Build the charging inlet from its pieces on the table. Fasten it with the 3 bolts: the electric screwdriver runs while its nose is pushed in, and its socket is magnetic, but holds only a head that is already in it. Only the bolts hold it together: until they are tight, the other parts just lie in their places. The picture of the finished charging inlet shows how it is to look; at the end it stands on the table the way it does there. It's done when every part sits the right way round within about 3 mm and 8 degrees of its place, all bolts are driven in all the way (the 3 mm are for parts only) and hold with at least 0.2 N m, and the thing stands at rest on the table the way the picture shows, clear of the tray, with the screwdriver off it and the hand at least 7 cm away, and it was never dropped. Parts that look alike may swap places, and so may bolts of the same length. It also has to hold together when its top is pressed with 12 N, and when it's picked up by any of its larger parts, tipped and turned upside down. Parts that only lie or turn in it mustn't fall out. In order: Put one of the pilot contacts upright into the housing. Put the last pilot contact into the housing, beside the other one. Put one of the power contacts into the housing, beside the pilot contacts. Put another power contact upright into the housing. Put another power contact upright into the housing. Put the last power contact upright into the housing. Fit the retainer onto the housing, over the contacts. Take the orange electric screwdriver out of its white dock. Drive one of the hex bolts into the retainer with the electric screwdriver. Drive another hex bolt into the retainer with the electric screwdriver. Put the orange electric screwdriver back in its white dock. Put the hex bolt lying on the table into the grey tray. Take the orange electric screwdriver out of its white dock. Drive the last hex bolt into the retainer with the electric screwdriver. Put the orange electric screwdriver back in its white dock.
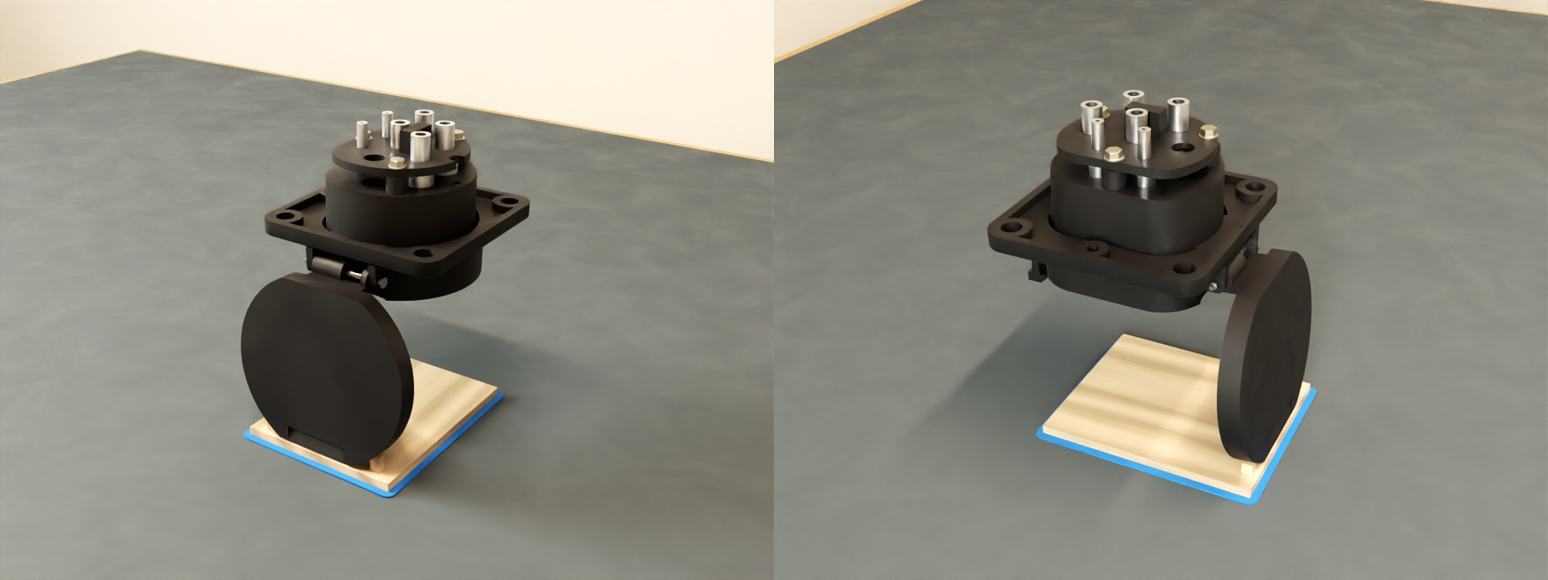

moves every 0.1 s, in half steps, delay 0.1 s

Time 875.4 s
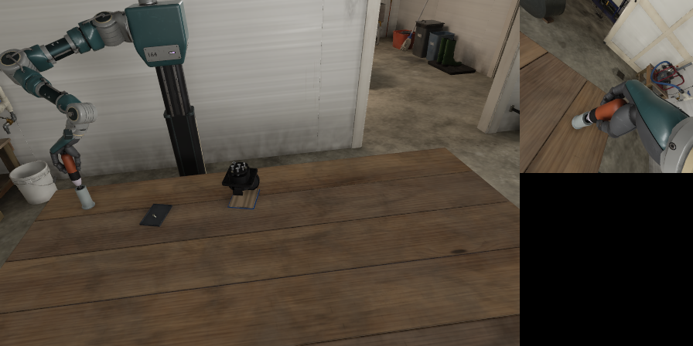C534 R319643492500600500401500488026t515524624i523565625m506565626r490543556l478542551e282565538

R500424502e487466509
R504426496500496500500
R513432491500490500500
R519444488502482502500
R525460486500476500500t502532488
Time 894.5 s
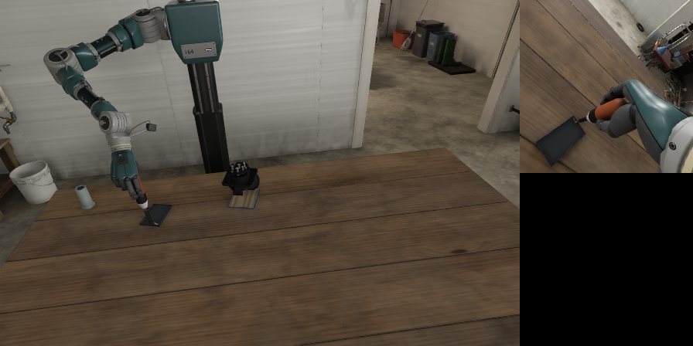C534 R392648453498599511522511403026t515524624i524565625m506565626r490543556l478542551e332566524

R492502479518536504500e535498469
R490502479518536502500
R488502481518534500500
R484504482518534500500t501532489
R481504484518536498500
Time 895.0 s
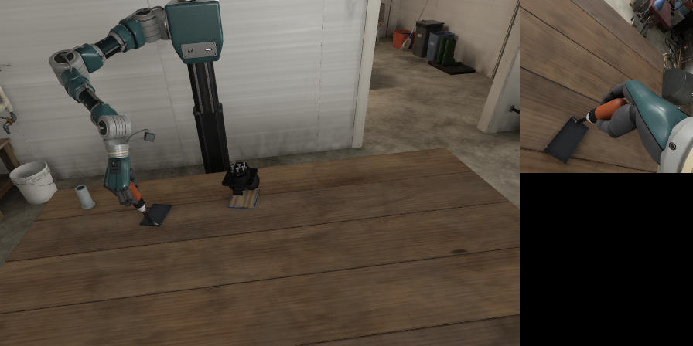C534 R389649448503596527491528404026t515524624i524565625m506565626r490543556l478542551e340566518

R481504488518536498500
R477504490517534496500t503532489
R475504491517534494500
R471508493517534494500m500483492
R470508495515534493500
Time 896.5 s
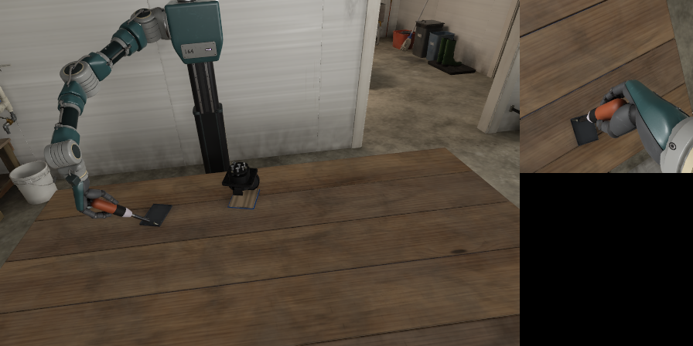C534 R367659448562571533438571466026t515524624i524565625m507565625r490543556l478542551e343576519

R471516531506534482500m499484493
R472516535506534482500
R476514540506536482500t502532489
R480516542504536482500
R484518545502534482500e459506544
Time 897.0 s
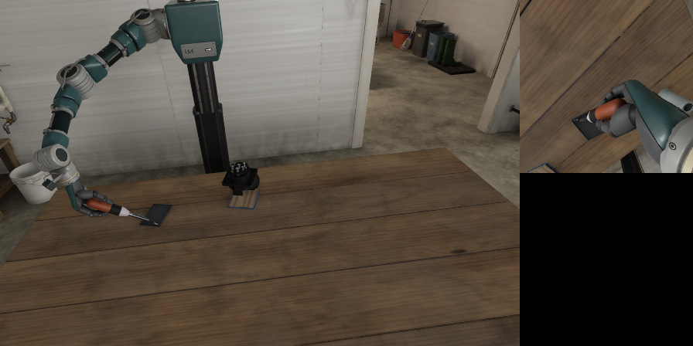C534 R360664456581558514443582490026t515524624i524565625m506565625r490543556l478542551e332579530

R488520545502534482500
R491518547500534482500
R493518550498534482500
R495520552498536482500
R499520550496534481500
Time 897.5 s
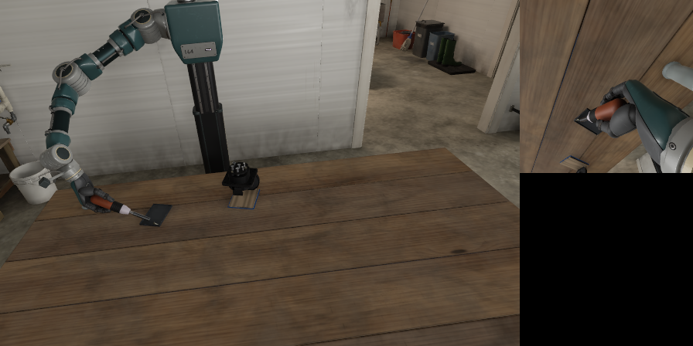C534 R357669467589543487457590506026t515524624i524565625m506565625r490543556l478542551e321580545

R503522549496532483500
R506524545495530485500
R507524533495522489500
R506520519497512494500
R507516507498506496500
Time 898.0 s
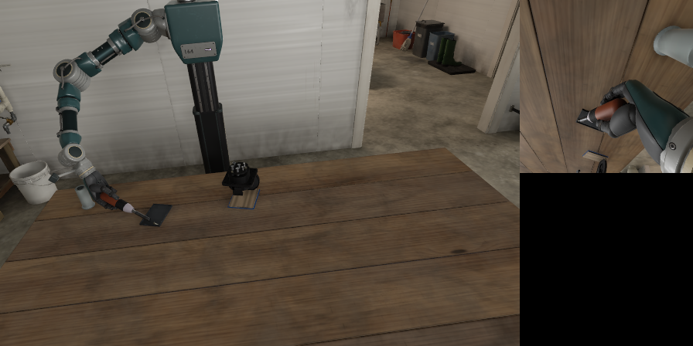C534 R358675476587531462471595512026t515524624i524565625m506565625r490543556l478542551e317582554

R510512499
R509506495
R509502495
R507500495
hold
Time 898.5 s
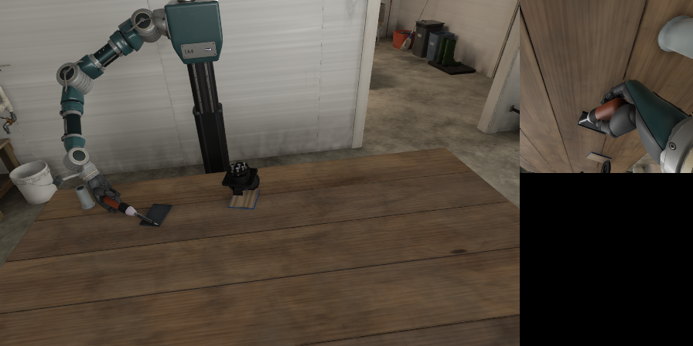C534 R359678475587530461473596512026t515524624i524565625m506565625r490543556l478542551e319585553

hold
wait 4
R504496500
R508496499
R510498499
R510498501
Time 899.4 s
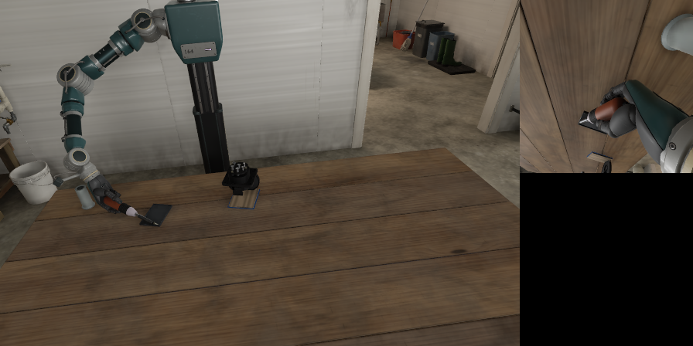C534 R360678474587530461473596512026t515524624i524565625m506565625r490543556l478542551e319585553

R510498501500500502500
R510496501
R510496501
R508496501
R502496502
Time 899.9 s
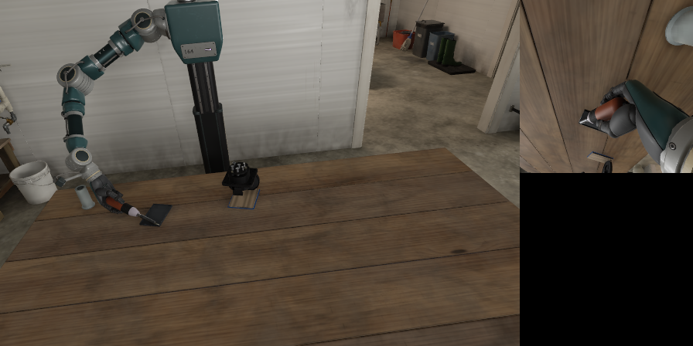C534 R362678474587530461472595512026t515524624i524565625m506565625r490543556l478542551e319585553

hold
hold
R502498502
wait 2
R502498502
hold
R504498500
R506498501
R508498499
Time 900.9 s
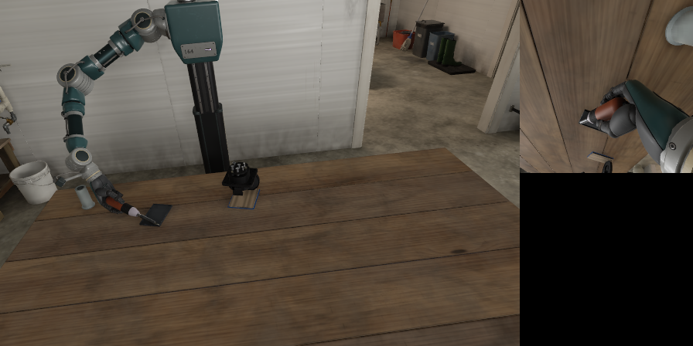C534 R362678474587530461472595512026t515524624i524565625m506565625r490543556l478542551e319585553

R512498497
R515498495
R517498496
hold
R514498499
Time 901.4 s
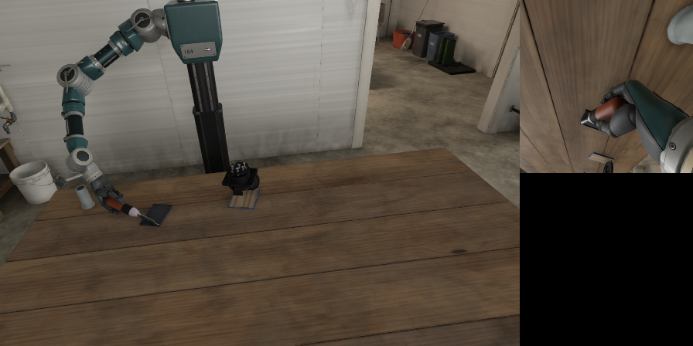C534 R363678473587531461472595512026t515524624i524565625m506565625r490543556l478542551e320585552

R514498499
hold
hold
R508498501
R502496504
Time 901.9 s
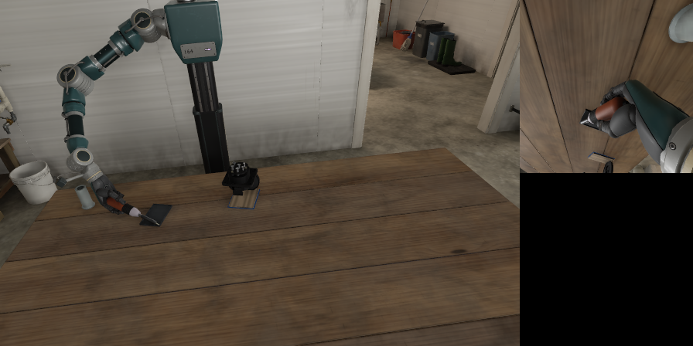C534 R363678473587530461472595512026t514524624i524565625m506565625r490543556l478542551e320585552

R495494508t504531489
R493488509
R487482509
R489472507502500504500
R500460504505500511500i497482494
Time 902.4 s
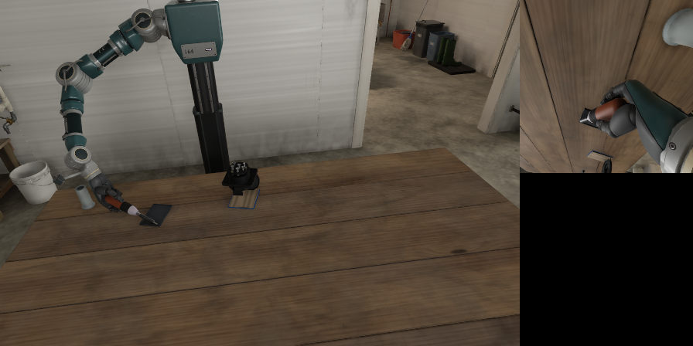C534 R361675474587531461471595513026t515524624i524565625m506565625r490543556l478542551e317582553

R512452499510500519500
R520448496513500527500
R527446493515498534500
R529446493517498536500
R531450491517500536500i498482494
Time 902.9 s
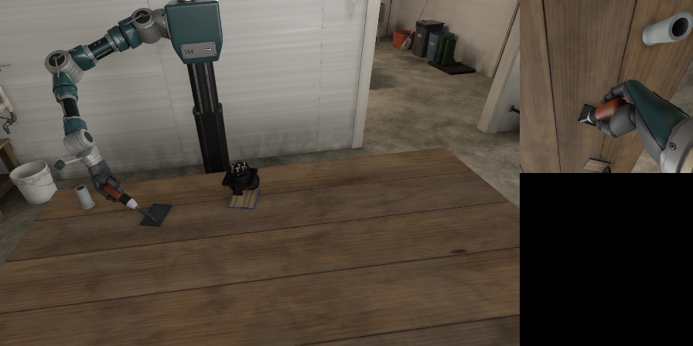C534 R365663473576557467448582523026t515524624i523566625m506565625r490543556l478542551e315570548

R535452489517500536500
R541454488517500536500
R546456486517500536500
R548462487517500534500e547498432
R548464485517500534500
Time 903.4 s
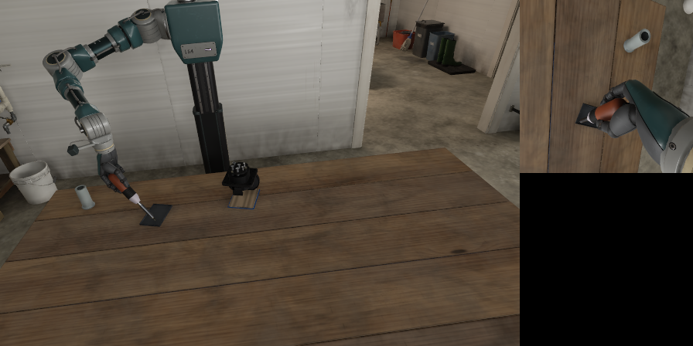C534 R374653470553582477425557534026t515524624i523565625m506565625r490543556l478542551e323569535

R548468483517500536500
R550472483519500536500
R552478483519500534500
R554480483519500534500
R556484483517500536500
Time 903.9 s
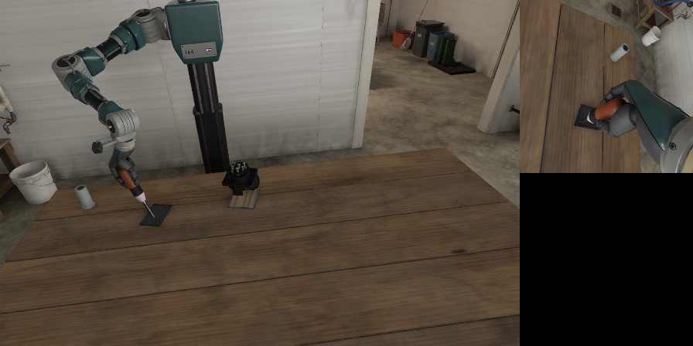C534 R385647465523597491412525540026t515524624i523565625m506565625r490543556l478542551e344570516

R556484483517500534500
R546488486513500527500
R531490491508500521500
R514496497505500513500
hold
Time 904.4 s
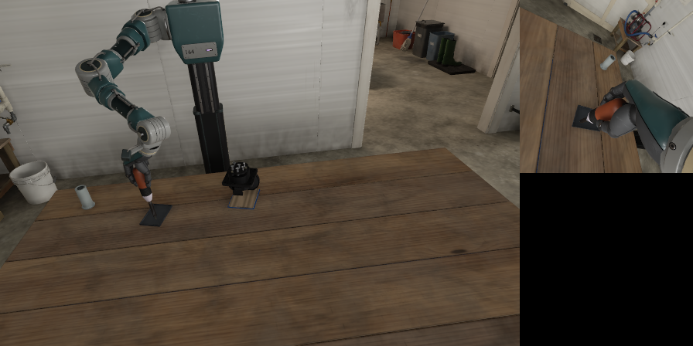C534 R394645462501600502409500541026t515524624i523565625m506565625r490543556l478542551e364571507

hold
hold
hold
hold
hold
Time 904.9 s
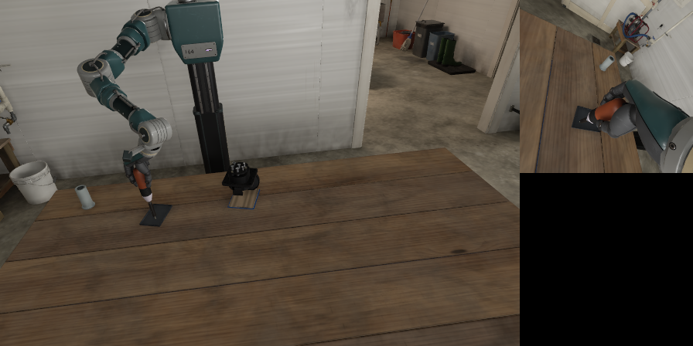C534 R394645462501600502409500542026t515524624i523565625m506565625r490543556l478542551e365571507

hold
hold
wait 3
Rm500484494
hold
hold
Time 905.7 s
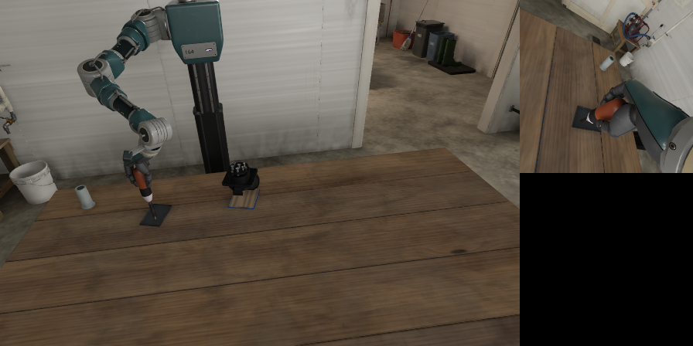C534 R394645462501600502409500541026t515524624i523565625m507565626r490543556l478542551e365571507

hold
hold
hold
hold
hold
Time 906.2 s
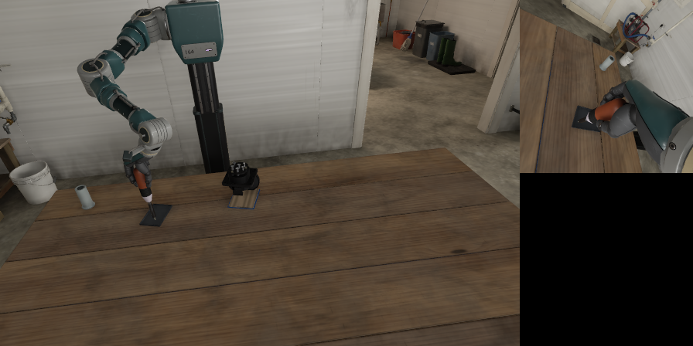C534 R394645462501600502409500541026t515524624i524565625m508565626r490543556l478542551e365571507

Rm498484493
hold
hold
hold
hold
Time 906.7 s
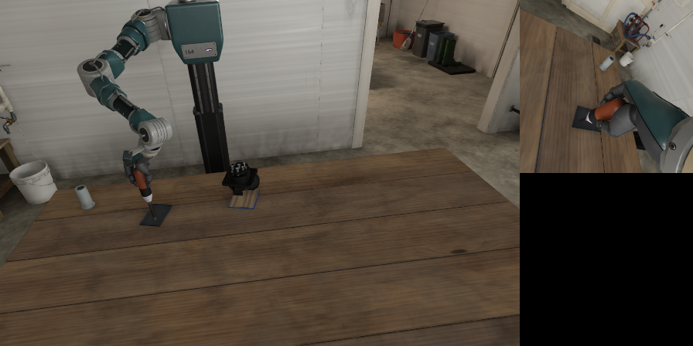C534 R394645462501600502409500541026t515524624i523565625m506565626r490543556l478542551e365571507

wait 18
Rm500483492
hold
hold
Rm499484493
hold
hold
Rm498484493
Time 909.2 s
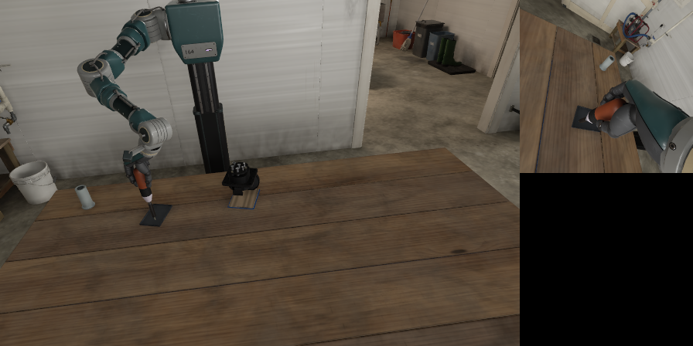C534 R394645462501600502409500541026t515524624i524565625m508565626r490543556l478542551e365571507

hold
hold
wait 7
R502494502
R502488502
R504478500
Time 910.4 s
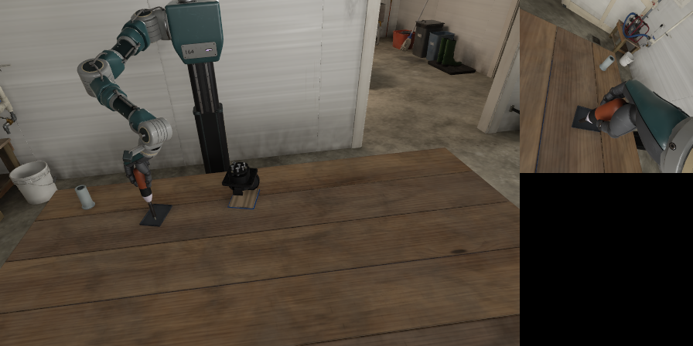C534 R394645462501600502409500541026t515524624i523565625m506565626r490543556l478542551e364571507

R504460502500498500500e494476495
R506440505
R507418507498496500500e487440491
R511402509498494500500e489414489
R511394511500494500500e495400489
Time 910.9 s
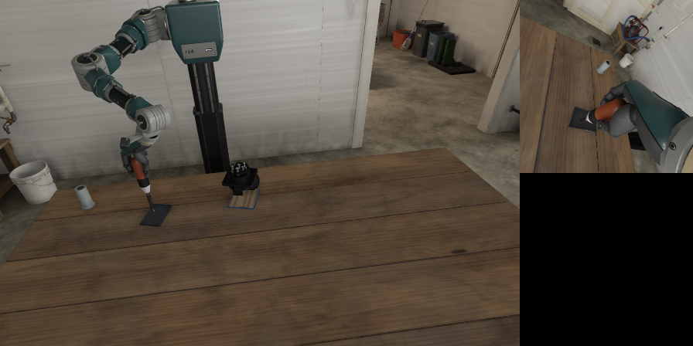C534 R395631462501600501408501539026t515524624i523565625m506565626r490543556l478542551e361558505

R515396512502496500500e503398492
R517398510500494500500e510398497
R519404508500492500500e516400502
R525420511500486500500e526410505
R533440515500482500500e531428509
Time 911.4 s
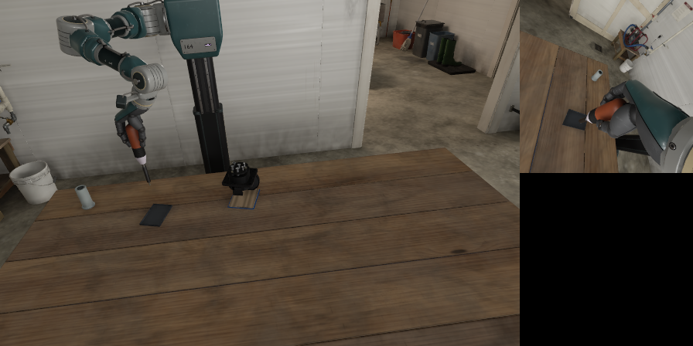C534 R399605464501600501406501533026t515524624i523565625m506565626r490543556l478542551e363532505

R542456518500474500500e534442505
R550476521500468500500
R556492526500466500500
R558496528500464500500
R558494526500462500500e530486497
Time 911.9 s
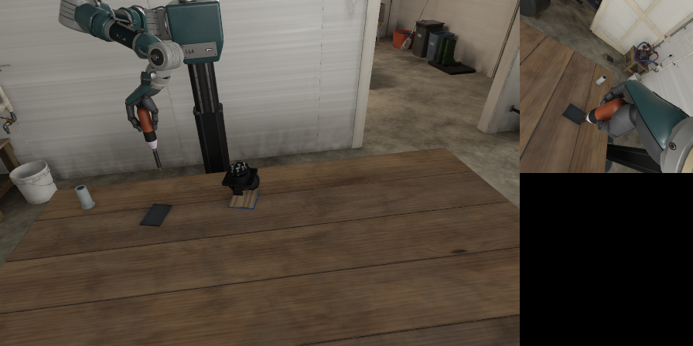C534 R411598469501600501400501507026t515524624i523565625m506565626r490543556l478542551e370523506

R560494526500464500500
R560496526498464500500
R560498526498464500500
R558496526498464500500
R558496528500464498500
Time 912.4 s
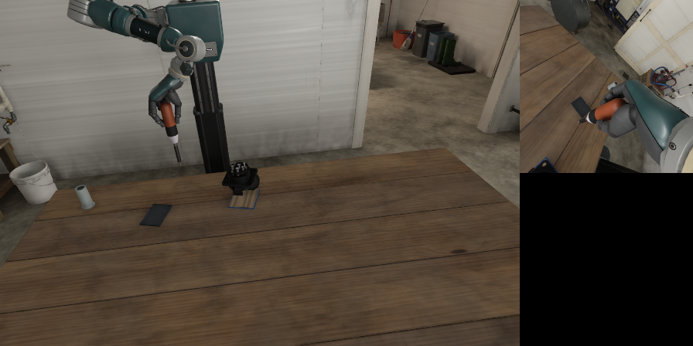C534 R426598475500600500404500473026t515524624i523565625m506565626r490543556l478542551e379520505

R557498530500464498500e532492499
R558500528500464500500
R560498526498464500500
R560498526498464498500
R556496526500464498500e524508496
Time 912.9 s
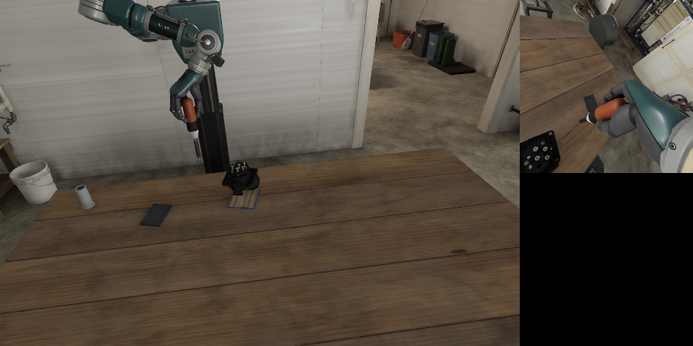C534 R441598482501600500418501443026t515524624i523565625m506565626r490543556l478542551e387519505

R554496525500462500500
R550498523498462500500
R550498523498462498500
R548496523500462498500
R548498523500464498500
